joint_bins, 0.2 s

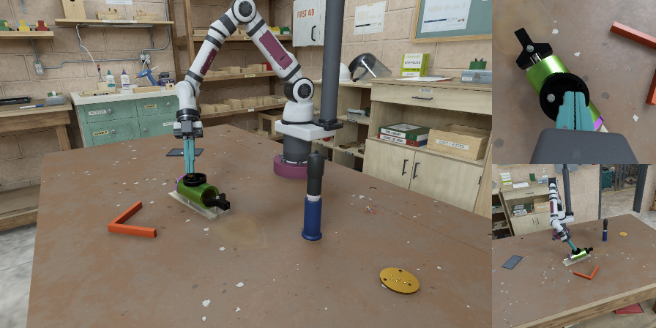R joints 16 32 114 41 46 -133, 411 11 104, 24 46 -85, 88 -47 0, 0. Camera 679 774 408, -48 -80 -35, -85 52 -3

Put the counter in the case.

128 128 131 135 125 123 0
